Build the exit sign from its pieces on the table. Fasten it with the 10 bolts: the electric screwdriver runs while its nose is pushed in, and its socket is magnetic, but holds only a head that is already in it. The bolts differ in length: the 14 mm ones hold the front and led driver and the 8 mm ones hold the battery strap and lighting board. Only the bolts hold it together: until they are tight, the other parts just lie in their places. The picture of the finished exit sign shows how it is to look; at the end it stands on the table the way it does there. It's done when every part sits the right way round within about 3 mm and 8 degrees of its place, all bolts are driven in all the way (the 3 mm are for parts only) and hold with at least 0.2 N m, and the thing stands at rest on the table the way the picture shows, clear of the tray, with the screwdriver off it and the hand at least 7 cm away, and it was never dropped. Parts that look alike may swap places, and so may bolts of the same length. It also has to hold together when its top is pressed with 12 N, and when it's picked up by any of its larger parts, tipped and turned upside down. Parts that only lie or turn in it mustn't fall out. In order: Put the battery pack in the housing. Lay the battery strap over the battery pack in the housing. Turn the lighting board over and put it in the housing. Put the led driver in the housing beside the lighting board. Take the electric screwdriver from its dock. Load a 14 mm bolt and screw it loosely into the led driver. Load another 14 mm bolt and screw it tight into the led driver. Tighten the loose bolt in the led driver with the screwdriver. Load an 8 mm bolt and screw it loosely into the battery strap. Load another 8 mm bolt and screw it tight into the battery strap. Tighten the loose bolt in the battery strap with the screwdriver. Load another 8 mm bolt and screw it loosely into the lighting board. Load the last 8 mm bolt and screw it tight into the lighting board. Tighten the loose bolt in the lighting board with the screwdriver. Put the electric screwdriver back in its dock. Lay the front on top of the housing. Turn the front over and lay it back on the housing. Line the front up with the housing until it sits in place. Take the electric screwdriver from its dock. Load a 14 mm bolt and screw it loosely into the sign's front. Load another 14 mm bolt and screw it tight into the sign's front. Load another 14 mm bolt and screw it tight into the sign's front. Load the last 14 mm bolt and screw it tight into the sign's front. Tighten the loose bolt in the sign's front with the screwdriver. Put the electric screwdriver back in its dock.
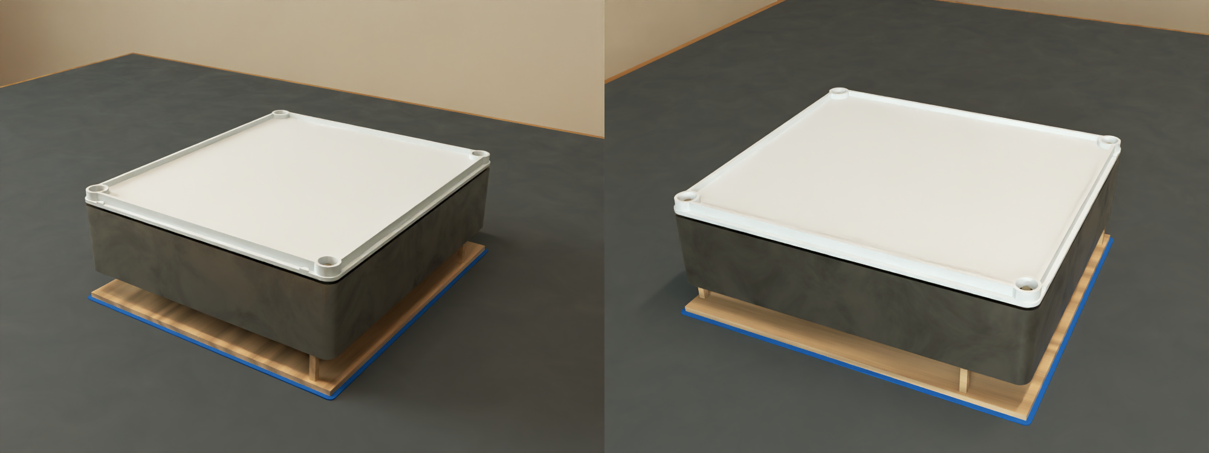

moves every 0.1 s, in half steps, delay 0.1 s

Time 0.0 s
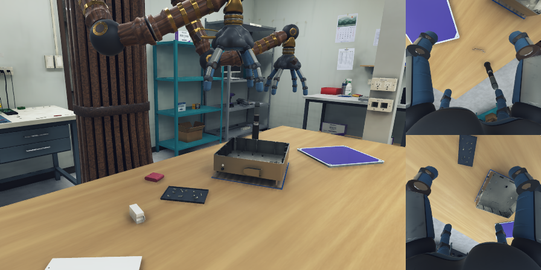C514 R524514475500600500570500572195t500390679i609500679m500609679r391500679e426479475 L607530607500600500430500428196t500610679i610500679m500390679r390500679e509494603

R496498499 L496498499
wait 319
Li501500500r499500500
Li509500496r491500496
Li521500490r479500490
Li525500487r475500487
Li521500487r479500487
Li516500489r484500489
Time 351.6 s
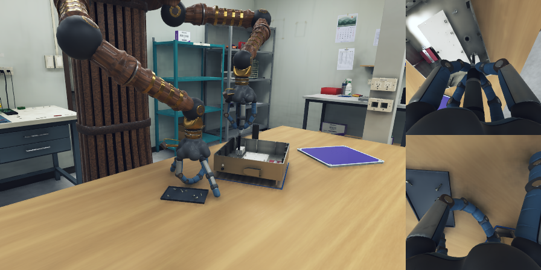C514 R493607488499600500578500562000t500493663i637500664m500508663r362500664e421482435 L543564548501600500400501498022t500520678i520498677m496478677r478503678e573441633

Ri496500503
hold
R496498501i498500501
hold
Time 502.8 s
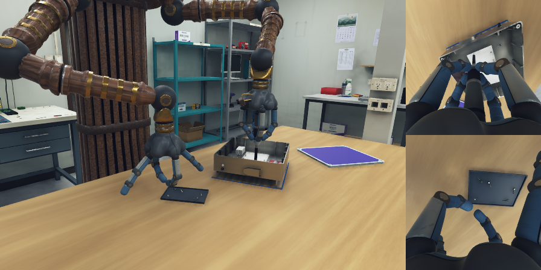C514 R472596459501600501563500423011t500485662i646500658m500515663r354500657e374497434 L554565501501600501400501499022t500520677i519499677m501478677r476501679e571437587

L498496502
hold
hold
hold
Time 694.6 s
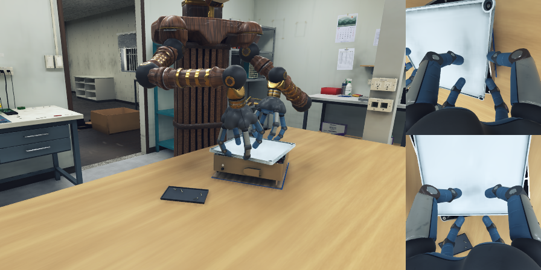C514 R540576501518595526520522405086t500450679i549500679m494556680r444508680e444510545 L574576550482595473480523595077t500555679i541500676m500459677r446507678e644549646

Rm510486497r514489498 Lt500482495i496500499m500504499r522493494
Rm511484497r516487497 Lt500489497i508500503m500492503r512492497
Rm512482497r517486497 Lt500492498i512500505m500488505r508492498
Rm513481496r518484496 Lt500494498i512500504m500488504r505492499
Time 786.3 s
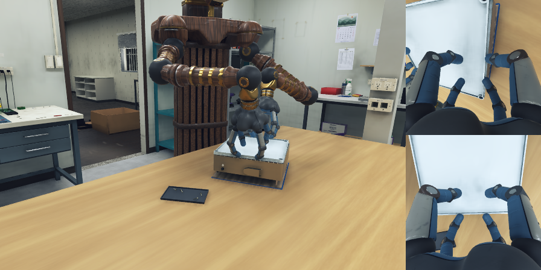C514 R547576497512595530540523411080t500450679i550500679m500549679r449500679e458506543 L570577554488594467460525588076t500549678i546500678m500454678r455503678e652540646

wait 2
Rr510502497
Rr511502497
hold
Rm499501500
Rr508498498
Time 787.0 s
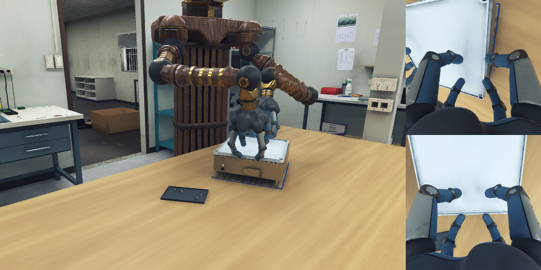C514 R547576497513595530540522411080t500450679i550500679m500549679r452502678e458506543 L570577554488594467460525588076t500549678i546500678m500454678r455502678e652540646

Rr507498498
hold
Rm499502501r506497499
hold
Rr506496499
Rr505496499
Rm500502501r505495499
hold
Rr504494499
hold
Lr499498500
Rr503493500
Rr503494500
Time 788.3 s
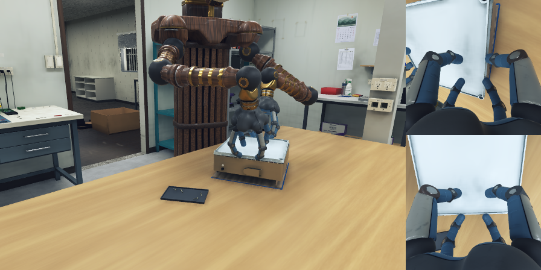C514 R548576497513595530541522411080t500450679i550500679m499549679r452501678e458506543 L570577554487594468460525588076t500549678i546500678m500454678r454502678e652540646

Rr502496500
Rm501501501
Rr501496500
hold
Rr500496500
Rm502501501
hold
Rr500496500
Rr499496500
Rm502501500
hold
Rr499496500
Rr498496501
Rm503501501
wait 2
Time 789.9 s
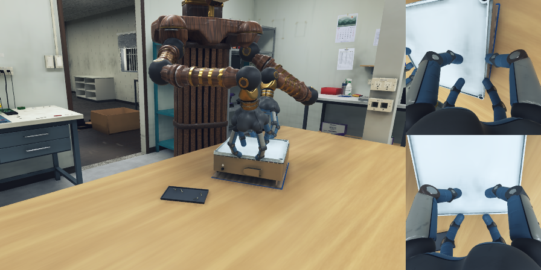C514 R548576498513595530541522411081t500450679i550500679m500550679r451500679e458506543 L570577554487594467460525588076t500549679i546500678m500454678r454501678e652540646

hold
Rr498496501
Rm503500500r497497501
hold
hold
hold
Rr496497501
hold
hold
hold
Rr496497501
hold
hold
Rr495497501
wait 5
Rr496497502
hold
hold
Rm502499501r495497502
hold
hold
hold
Lt500499500r500499500
Rm502499500r495498501 L500498500t500501500i501500500m500499500r499500500
Lt500502500i502500500m500498500r498500500
R499506506 Lt500503500i503500500m500497500r497500500
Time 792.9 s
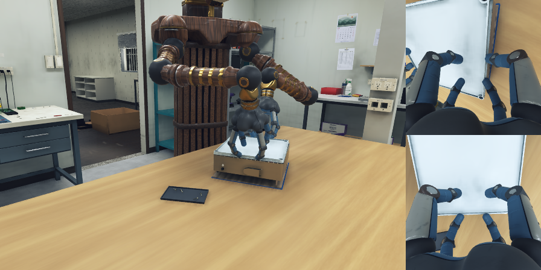C514 R548576497513595530540522411080t500450679i550500679m500550679r450500679e458506543 L570577554487594467460525588077t500550679i546500678m500454678r453501678e652540646

Rm502500499 Lt500503500i503500500m500496500r496500500
Lt500504500i503500500r495499500
hold
Lr496499501
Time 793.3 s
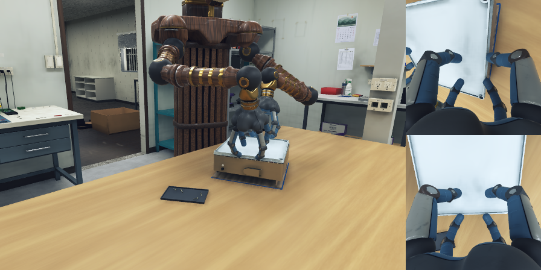C514 R548576497512595530540523411080t500450679i550500679m501550679r450500679e458506543 L570577554487594467460525588084t500553679i549500679m500450678r451502678e652540646

Rm501499500
Lt500499500
R497506504 L500500502t500498500r497500501
hold
L501500504
R497504504m500499500r495499501 L501500506
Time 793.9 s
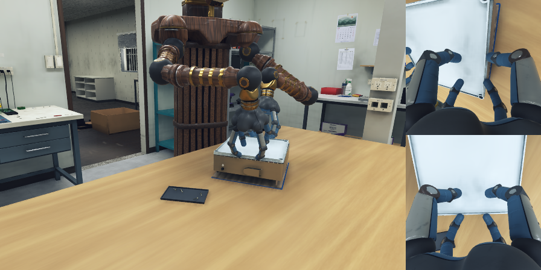C514 R548576497512595530541523412080t500450679i550500679m501550679r450499679e458506543 L570576554487594467460526588085t500553679i551500679m500449679r449501678e652540646

hold
L499498504r501500500
hold
R500504502 L499498504t500503500i505500500m500495500r498500500
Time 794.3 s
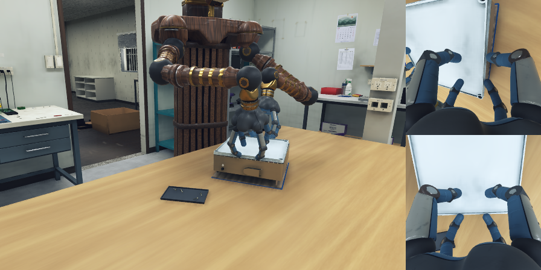C514 R548576497512595530541523412080t500450679i550500679m501550679r450499679e458506543 L571576555487593467460526588085t500553679i551500679m500449679r447501679e652540647

Rm500499501r496500502 L499498506i506500500r496499500
R497504504 L501498506t500503500m500495500
Rm500500501 L501498504
Rr496501501 L501498504
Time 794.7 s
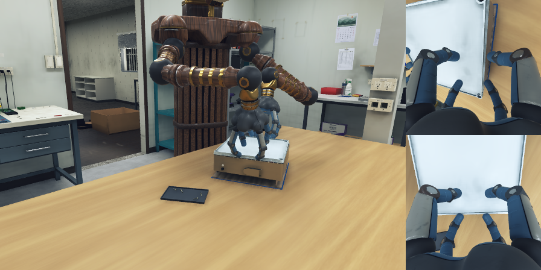C514 R548576497512595530541523412080t500450679i550500679m501549679r450499679e458506543 L571576556487593467459526588093t500556679i556500679m500444679r444500679e652540647

R497504506m499501500 L501496506
R497502506 L499496508
R497500504r496501501 L499498506
R498498502t500496500i505500500m499505500r492501501 L499498504
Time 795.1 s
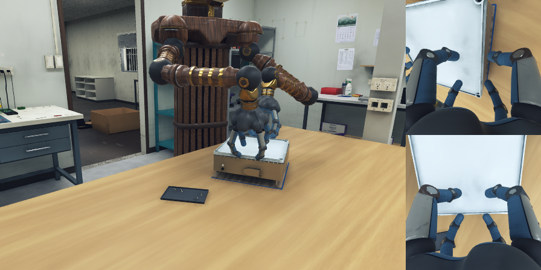C514 R548576497513595530541523412081t500450679i550500679m500550679r449500679e458506543 L571576557487593467460526588094t500557679i556500679m500443679r444500679e653540648

R498496502t500495500m499506500r491501501
R498496500m500504500r492501501
R498496498r494500500
R498494498r501500499
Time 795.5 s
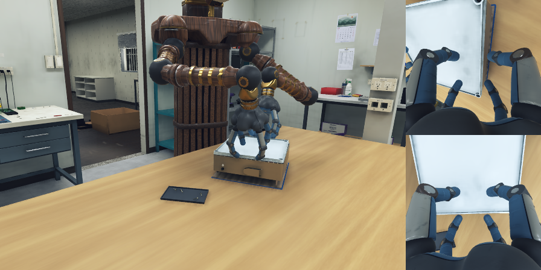C514 R547575497513594531541523412090t500445679i554500679m499555679r441501680e458506543 L571576557487593467460526588094t500557679i556500679m500443679r444500679e653540648

R496494497r504499499
R496494497r505499499
R496496497
R498496500
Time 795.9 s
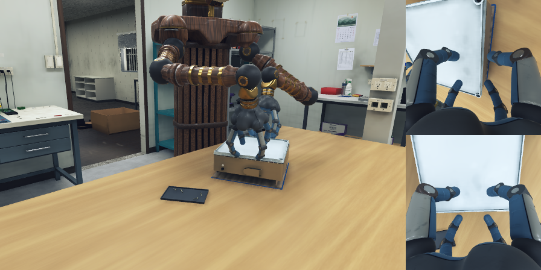C514 R547574496513594531541523412090t500445679i554500679m500555679r444500679e458505543 L571576557487594467460526588094t500557679i556500679m500443679r444500679e653540648

hold
hold
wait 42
R498494502 L500494502
R497490504 L500486502
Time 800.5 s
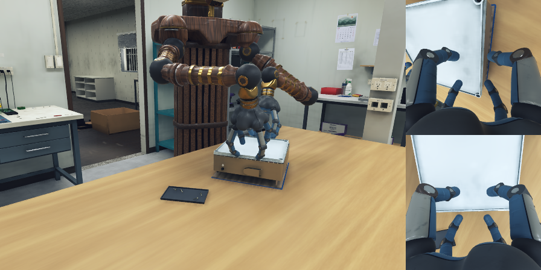C514 R547574496513594531541523412090t500445679i554500679m500555679r445500679e459505543 L571576557487594467460526588094t500557679i556500679m500443679r444500679e653540648

R497480510 L505474507
R495468520496502497500 L513458512e515476492
R493466537491502495500t500495500i506500500m500505500r495500500e451498502 L528454518504500499500t500496500i495500500m500505500r504500500
R490472559487500494500t500489500i511500500m500511500r489500500 L545462526508500497500
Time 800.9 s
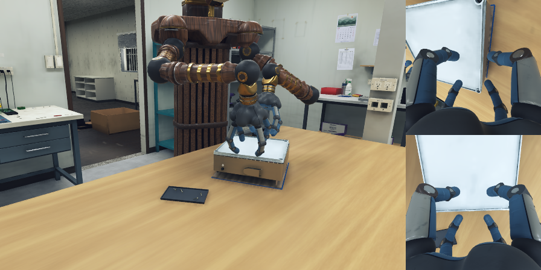C514 R546570497514595529540522411090t500445679i554500679m500555679r445500679e455504543 L573570558487593467459526588094t500557679i556500679m500443679r444500679e655537648

R488478573483502492500t500484500i516500500m500516500r484500500 L560474534511500495500t500496500r504500500
R487490583481502491500t500483500i518500500m500518500r482500500e419526520 L569484539513500496500t500499500i500500501m500500501r500499500
R489494587479502489500t500483500i519500500m500518499r482500500 L577488540513500496500t500494499i492500498m500508498r508500498
R487496595479502489500t500483500i519500500m500518499r482500500 L584490539515500494500t500487496i480500494m500520494r520500494e547448540
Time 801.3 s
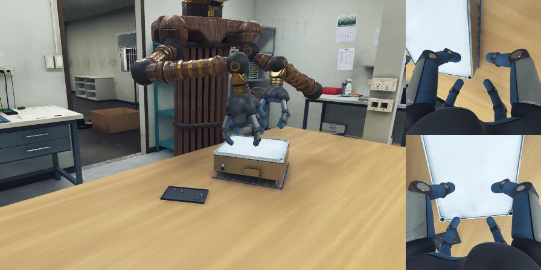C514 R544566512519597516540507409121t500429679i570500679m500570680r430500679e437507546 L585564565490596474460520589085t500552679i552500679m500448679r447500679e661532653

R485496599477502489500t500482500i518500500m500519500r482500500 L586488539515500494500t500479493i470500489m500530489r530500490e553426539
R485498597477502489500t500483500i518500500m500519500r482500500 L587488542515500494500t500485495i479500493m500521493r521500493
R486500589479500491500t500487500r487500500e454524526 L587488544517500494500t500510504i515500505m500485505r485500505e541436544
R489510571485500494500i507500499 L589486544517500494500e543420544
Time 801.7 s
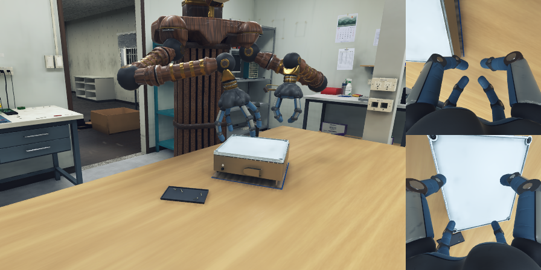C514 R542565532528596497538486408167t500406679i593500680m500593679r407500679e421514552 L604562574494598483461513591040t500533673i526500670m500473670r473500670e671522664

R489520553489500494500 L589484546515500492500t500514505i521500507m500479507
R494520531 L583488543515500494500r492500502e527434544
R496514514498500498500t500501500 L574490538513500496500e525426538
R497508504 L555494527511498495500
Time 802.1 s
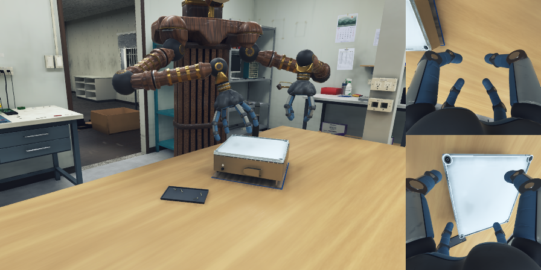C514 R540568544532594488537476410181t500399679i600500679m500599679r401500679e415519557 L623560584498600494462504592079t500549679i549500679m500451679r451500678e679506676

L532496514
L513496506502500498500
hold
hold
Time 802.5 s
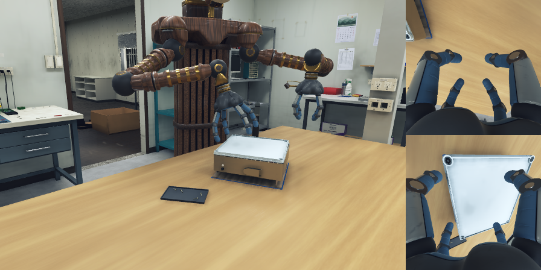C514 R540569544532594487536475410180t500400679i600500679m500599679r401500679e414520557 L632559588499600499461500592080t500550679i549500679m500450679r450500679e681501681

hold
hold
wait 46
R498502502
R498508502
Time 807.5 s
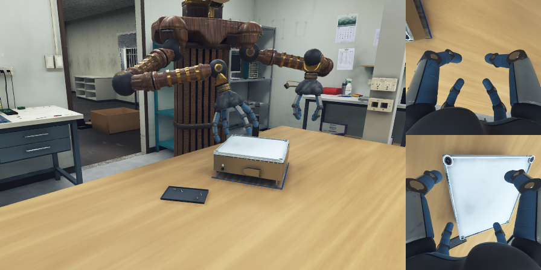C514 R540569544532594487536476410180t500400679i600500679m500599679r401500679e414520557 L632559588500600499461500592080t500550679i549500679m500450679r450500679e681501680

R498514500e499502504
R498522500
R498524500500500498500
R500520500
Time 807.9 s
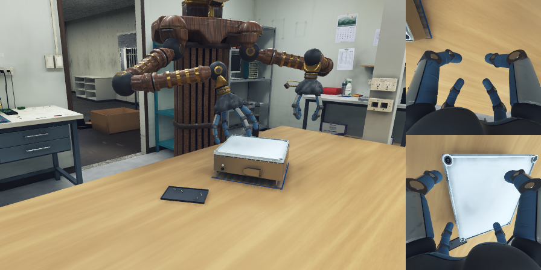C514 R540573544532594487536476410180t500400679i600500679m500599679r401500679e414521558 L632559588500600499461501592080t500550679i549500679m500450679r450500679e681500680

R502510498
R504502499
R506498501
R504498501
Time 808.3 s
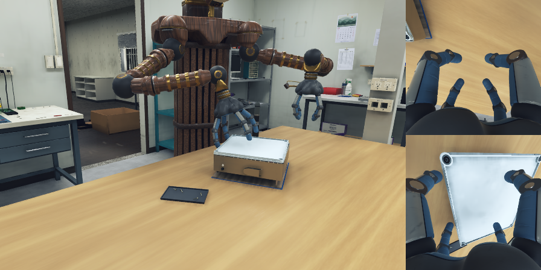C514 R541576543533594488536475410180t500400679i600500679m500599679r401500679e414523559 L632559588500600499461501592080t500550679i549500679m500450679r450500679e681500680

R502500498
R502500498
R504498501
R504498501t500501500
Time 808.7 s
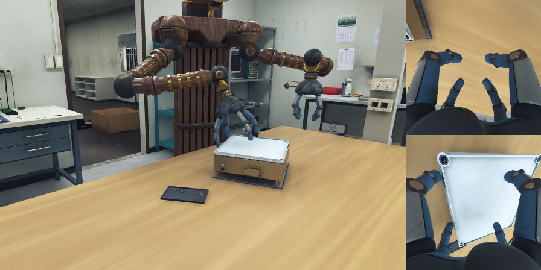C514 R542576543533594488536476410181t500399679i600500679m500599679r401500679e415523559 L632559588500600499461501592080t500550679i549500679m500450679r450500679e681500680

R504498499
R504498499
hold
R504500501
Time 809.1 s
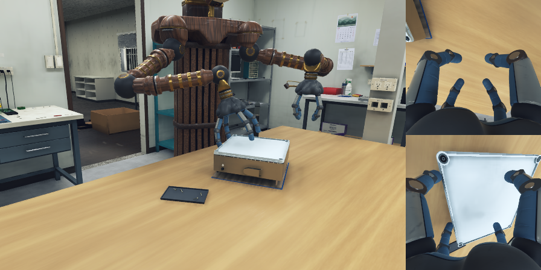C514 R543576542532594488537476410180t500399679i600500679m500599679r400499679e416523558 L632559588500600499461501592080t500550679i549500679m500450679r450500679e681500680

hold
Rr501501500
hold
hold
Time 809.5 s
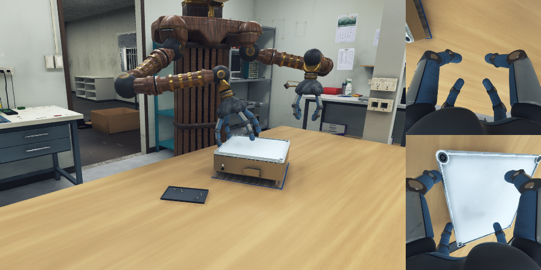C514 R543576542533594488536476410180t500400679i600500679m500599679r399499679e417523558 L632559588500600499461501592080t500550679i549500679m500450679r450500679e681500680

hold
Rt500498500i503500500m500503500r499501500
R498498502r498501500
R496498503t500498500
R493500505
R491500505
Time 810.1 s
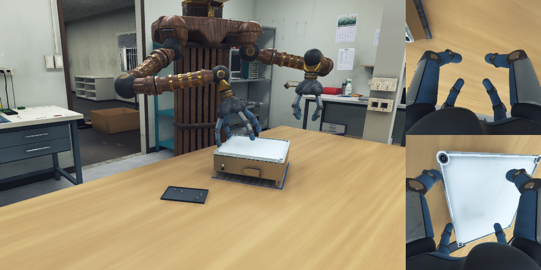C514 R543576543533594488536475410186t500397679i603500678m500603679r397500679e417523558 L632559588500600499461500592080t500550679i549500679m500450679r450500679e681500680

R492498503
R492498503
hold
R496498501
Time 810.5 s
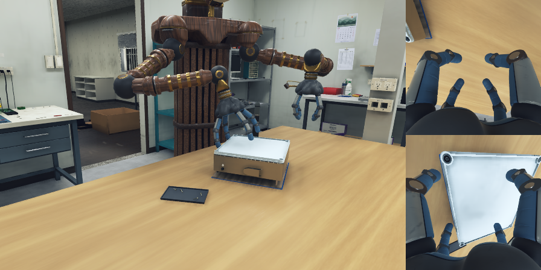C514 R541576543533594488536475410186t500397679i603500678m500603679r397500679e415523559 L632559588500600499461501592080t500550679i549500679m500450679r450500679e681500680

R496498501
hold
hold
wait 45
R498496502 L494498499t500504500i504500500m500496500r496500500
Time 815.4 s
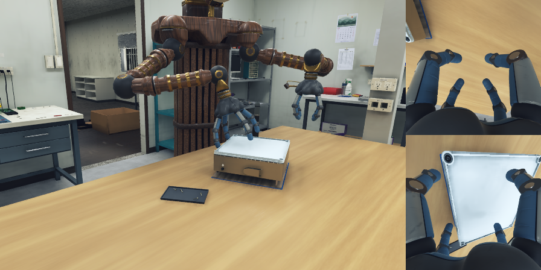C514 R541576543533594488536475410186t500397679i603500678m500603679r397500679e415523559 L632559588500600499461500592080t500550679i549500679m500450679r450500679e681500680

R497490504 L481496493498500500500t500510500i510500500m500490500r490500500
R493480505e499486492 L462496483496500501500t500515500i515500500m500485500r485500500
R491468505 L441500470492500503500t500517500i518500500m500483500r483500500e490512456
R484462498500498502500t500506500i495500500m500496500r505500500 L425504460489500505500t500517500i518500500m500482500r482500500
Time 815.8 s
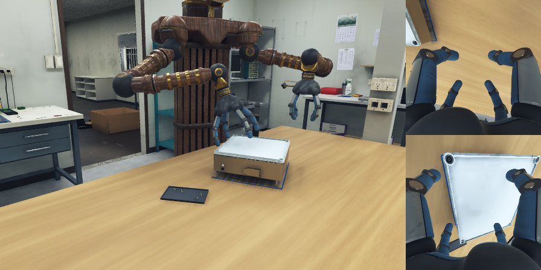C514 R540573544533594487536475410186t500397679i603500679m500603679r397500679e414522558 L626559585499600497461502592103t500562679i561500679m500439679r439500679e680501677

R469462488501500506500t500512500i489500500m500490500r511500500 L419508457487500504500t500517500i519500500m500481500r482500500
R450468479505500511500t500512500i487500500m500488500r512500500 L415512457487500504500t500517500i518500500m500481500r481500500e478526441
R433472471506500513500t500508500i487500500m500489500r512500500 L413508456487498506500t500518500i518500500m500482500r481500500
R420478465508500517500t500505500i487500500m500489500r512500500 L411508454487498506500t500517500i518500500m500482500r482500500
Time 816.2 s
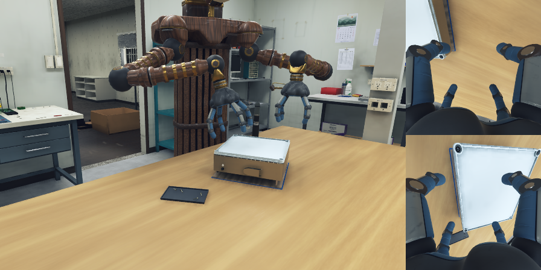C514 R532565540527596489538479410164t500409679i591500679m500592679r408500679e411515557 L608561575496599489461509592148t500584679i583500679m500416679r417500679e676506665

R414482464508500519500t500504500i487500500m500488500r512500500e467456502 L411508454485500506500t500512499i514500499m500487499r487500499e470522436
R414484464508500519500t500505500i487500500m500489500r512500500 L413506454485500504500t500507499m500492499
R416486463508500519500t500507500i488500500m500488500r512500500 L417506459485500506500r497500500
R420488461508500519500t500509500i494500500m500490500r505500500e482460502 L420506461485500506500i501500500
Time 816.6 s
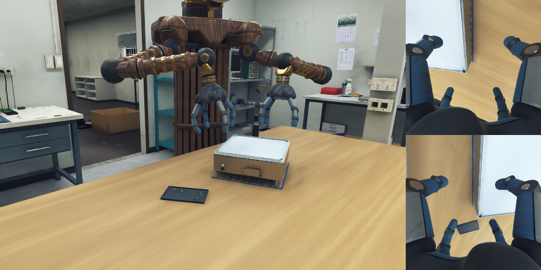C514 R513562532515599495540489409144t500415679i576500679m500579679r423500679e403507559 L589563564492597479459516590178t500599679i599500679m500401679r401500678e670510651

R426488464506500519500t500509500i496500500m500495500r505500500 L422510462487500506500
R435486469506500517500t500509500m500496500r503500500 L428514464487500504500e464522453
R454490480504500513500t500499500i497500500m500497500 L441520470489500505500
R473494488t500507500i484500499m500483498r517500499 L458520478492500503500
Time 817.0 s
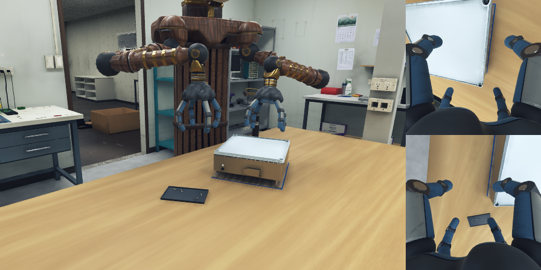C514 R497559524502600500541499409125t500426679i570500679m500571679r429500679e398499560 L572565555489595471458522588180t500600678i600500679m500401679r400500679e662515639

R488496496499502504500t500517498i472500495m500472495r529500495 L479520489
Rt500522497i471500494m500471494r530500494 L492514497
Rt500498500i513500501m500513501r487500501
Rm500523504 L502500502
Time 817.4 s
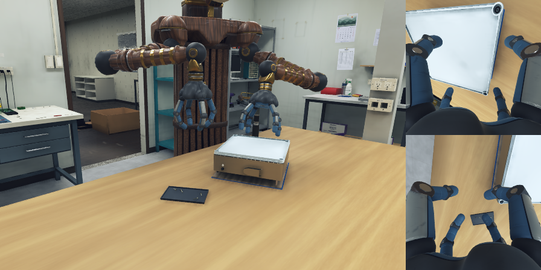C514 R494559523500600500540500408081t500443677i544500674m500544674r456500674e397497560 L567569552488594468458524588180t500600678i600500679m500401679r401500679e658519636

R502498502
Ri509500501
hold
hold
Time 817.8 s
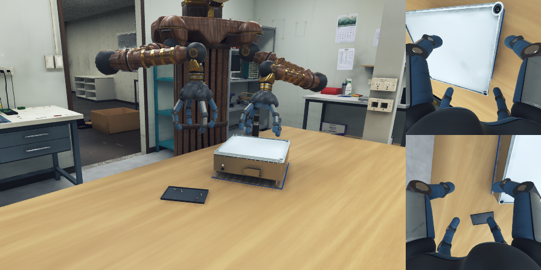C514 R495559523500600500540500408119t500430678i569500679m500569679r430500678e397497560 L567569552488594468458524588180t500600678i600500679m500401679r401500679e658519636

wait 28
L502502502
L500508502
L498514502498500502500
L498520500e499510506
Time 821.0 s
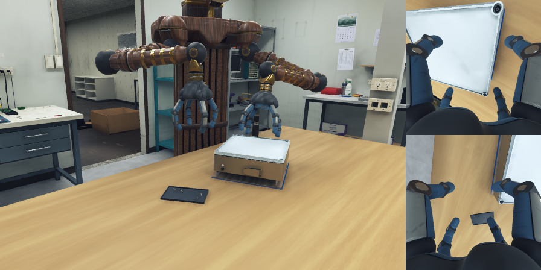C514 R495559523500600500540500408119t500430678i569500679m500569679r430500678e397497560 L567571552488594468458524588180t500600678i600500679m500401679r401500679e658520636

L498524498498500500500
L499518496
L499510496
L497502496
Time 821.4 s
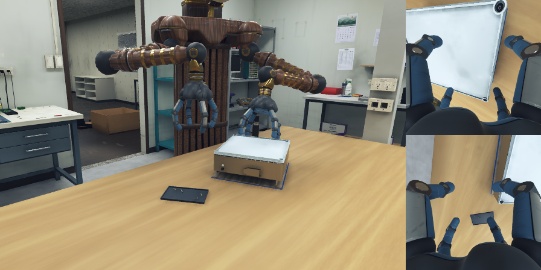C514 R495559523500600500540500408119t500430678i569500679m500569679r430500678e397497560 L567575551488594467458525587180t500600678i600500679m500401679r401500679e657522637

L497498496
L497498496
L497498496
L496498497
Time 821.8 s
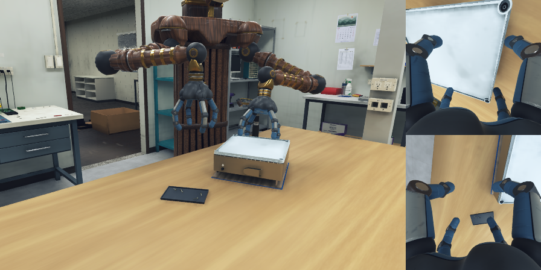C514 R495559523500600500540500408119t500430678i569500679m500569679r430500678e397497560 L566576549488594467458525587180t500600678i600500679m500401679r401500679e656522636

L498498498
L499498496
L499498496t500500501
L498498498
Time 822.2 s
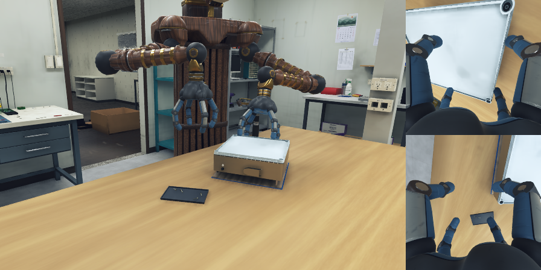C514 R495559523500600500540500408119t500430678i569500679m500569679r430500678e397497560 L565575548488594467458525587180t500600678i600500679m500401679r400501679e656522635

hold
L500500500t500498500
hold
Lr502498500
hold
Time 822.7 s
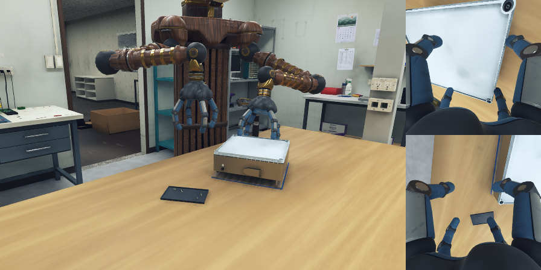C514 R495559523500600500540500408119t500430678i569500679m500569679r430500678e397497560 L565576548488594467458525587180t500600679i600500679m500401679r399501679e655522634

Lt500501500i502500500m500498500r499499500
L500502502t500503500i503500500m500497500r498500500
L501498506r498500501
L503498508t500502501r498500501
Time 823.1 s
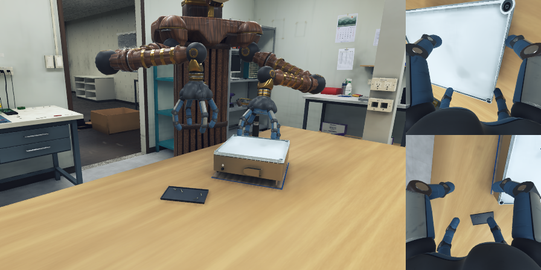C514 R495559523500600500540500408119t500430678i569500679m500569679r430500678e397497560 L565576547488594468458525587183t500601678i602500679m500399679r398500678e655522634

L505500511r500500501
L505500511
L503498508t500499500r501500500
hold
